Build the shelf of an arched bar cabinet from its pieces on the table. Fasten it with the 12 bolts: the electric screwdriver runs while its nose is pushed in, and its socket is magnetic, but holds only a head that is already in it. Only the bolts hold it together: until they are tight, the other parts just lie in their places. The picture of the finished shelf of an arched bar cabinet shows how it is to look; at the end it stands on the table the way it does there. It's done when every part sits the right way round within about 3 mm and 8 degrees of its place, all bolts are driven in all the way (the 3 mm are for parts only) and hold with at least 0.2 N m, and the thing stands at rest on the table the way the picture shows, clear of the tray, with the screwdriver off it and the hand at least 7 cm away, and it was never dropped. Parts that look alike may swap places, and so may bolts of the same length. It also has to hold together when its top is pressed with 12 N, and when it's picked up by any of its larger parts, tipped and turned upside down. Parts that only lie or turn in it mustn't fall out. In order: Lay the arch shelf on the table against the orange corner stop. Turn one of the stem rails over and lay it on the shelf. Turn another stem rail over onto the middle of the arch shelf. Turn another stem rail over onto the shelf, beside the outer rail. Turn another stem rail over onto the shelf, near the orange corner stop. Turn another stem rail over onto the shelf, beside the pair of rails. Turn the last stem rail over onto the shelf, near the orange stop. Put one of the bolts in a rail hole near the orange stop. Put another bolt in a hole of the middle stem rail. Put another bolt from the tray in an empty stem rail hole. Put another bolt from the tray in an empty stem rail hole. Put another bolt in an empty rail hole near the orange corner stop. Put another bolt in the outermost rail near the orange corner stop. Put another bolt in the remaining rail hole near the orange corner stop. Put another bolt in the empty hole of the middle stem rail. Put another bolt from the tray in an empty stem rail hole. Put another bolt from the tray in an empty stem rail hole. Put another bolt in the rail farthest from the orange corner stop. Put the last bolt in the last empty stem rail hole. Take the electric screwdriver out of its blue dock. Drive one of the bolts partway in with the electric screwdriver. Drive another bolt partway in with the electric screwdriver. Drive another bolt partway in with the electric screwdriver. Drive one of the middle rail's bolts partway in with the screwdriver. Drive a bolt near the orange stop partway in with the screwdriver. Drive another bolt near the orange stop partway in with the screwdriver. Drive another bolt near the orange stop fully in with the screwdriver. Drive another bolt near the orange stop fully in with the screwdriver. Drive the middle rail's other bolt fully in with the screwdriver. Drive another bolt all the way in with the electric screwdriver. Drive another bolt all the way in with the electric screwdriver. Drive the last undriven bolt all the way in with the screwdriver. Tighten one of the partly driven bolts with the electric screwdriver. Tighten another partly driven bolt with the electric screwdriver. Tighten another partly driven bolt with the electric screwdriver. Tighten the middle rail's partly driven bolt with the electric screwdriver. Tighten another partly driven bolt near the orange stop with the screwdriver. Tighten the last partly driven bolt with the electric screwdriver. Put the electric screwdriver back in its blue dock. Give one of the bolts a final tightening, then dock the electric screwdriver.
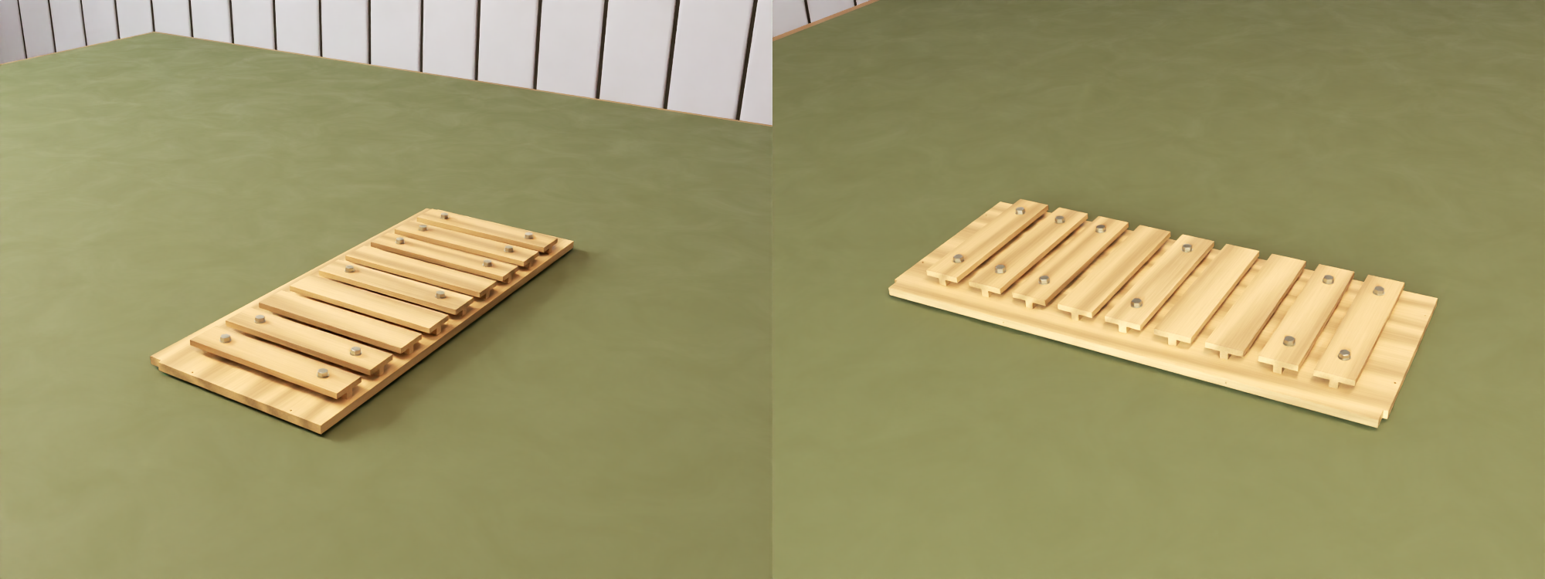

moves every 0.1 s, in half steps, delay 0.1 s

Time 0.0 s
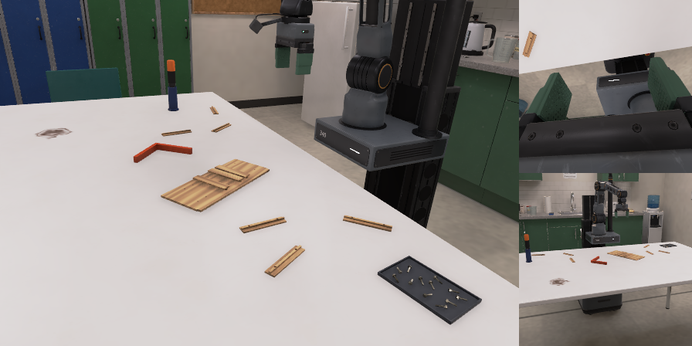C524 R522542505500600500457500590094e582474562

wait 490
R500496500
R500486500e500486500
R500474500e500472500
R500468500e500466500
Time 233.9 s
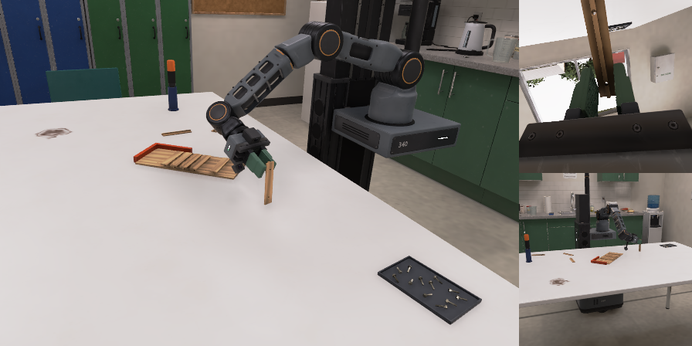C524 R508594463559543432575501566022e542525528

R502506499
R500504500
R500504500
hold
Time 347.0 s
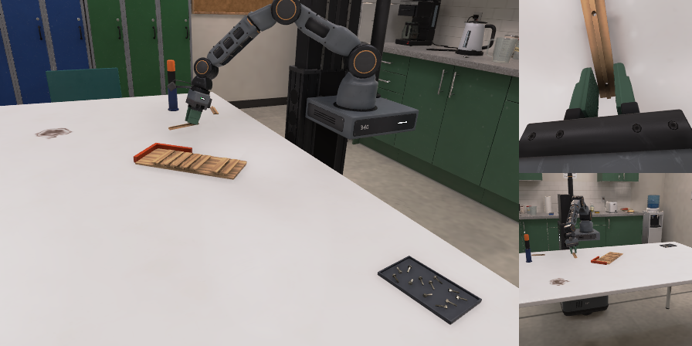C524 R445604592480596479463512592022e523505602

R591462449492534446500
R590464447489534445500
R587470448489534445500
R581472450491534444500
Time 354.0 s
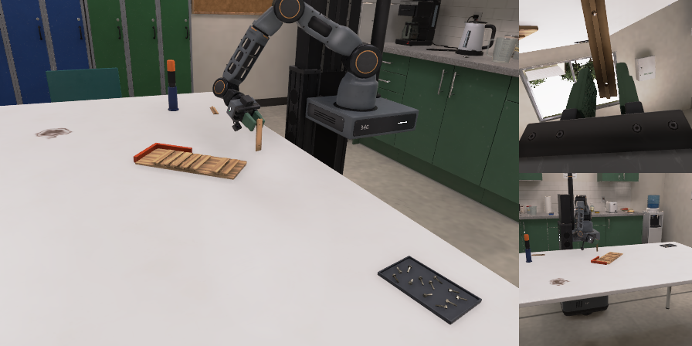C524 R502596558559543432576500565036e523505597

hold
hold
hold
R500498500505500503500
R500498500509500508500
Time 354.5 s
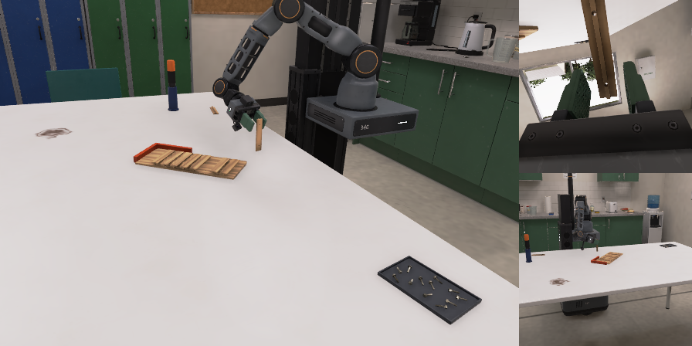C524 R502596558558545432576500565042e523505596

R500494500517502516500
R501492502529502525500
R502490499539500532500
R503488497545500536500
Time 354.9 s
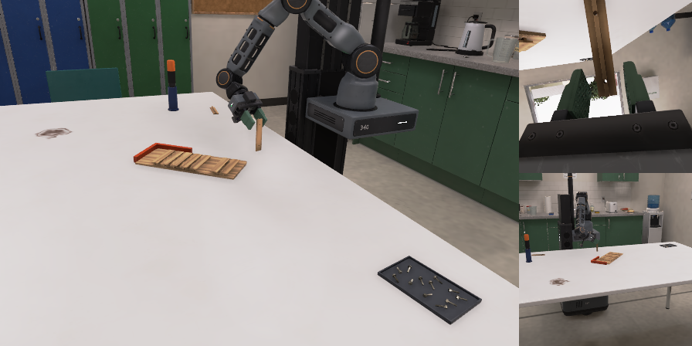C524 R502594558548566443576500565042e531495594

R503488495545500538500
R505490494545500538500
R505494494548500540500
R506494494548500540500
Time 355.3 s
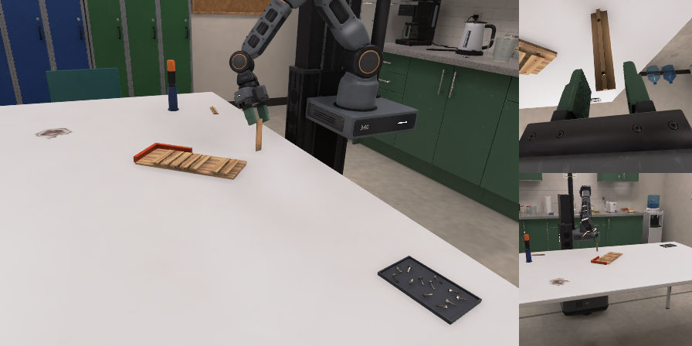C524 R503592557524593471577500564042e545483588

R508496491548500540500
R506500492547500538500
R506502492545500538500
R506504492546500540500
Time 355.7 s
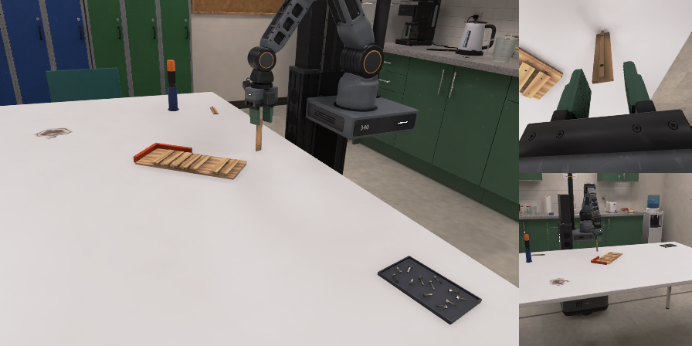C524 R505592556496600506577500564042e555478581

R506506492546500540500
R505508494548500540500
R501508496545500536500
R499508498538500534500
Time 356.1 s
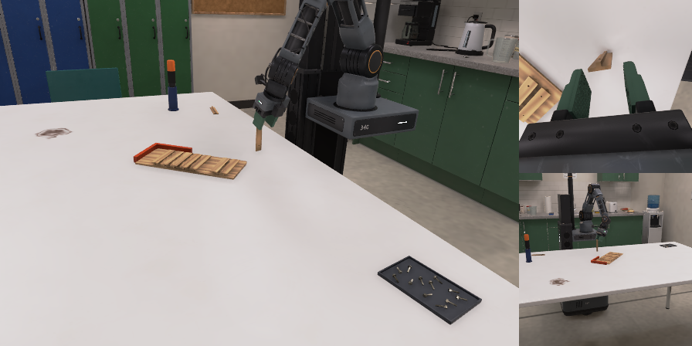C524 R506594554468587538576499565042e557482570

R499508498529500527500
R499504498518500518500
R500502500509500510500
hold
